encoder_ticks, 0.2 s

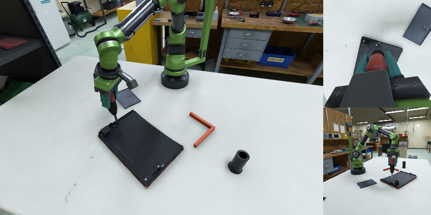R joints 28 29 -40 91 -17 73 49, 199 -412 172, -20 -18 -96, -71 71 2, 41. Camera 678 -441 542, -65 33 -69, 47 88 -2
2363,2379,1592,3080,1855,2881,2611,41

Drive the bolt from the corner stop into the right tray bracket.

2363,2381,1592,3075,1852,2888,2608,31
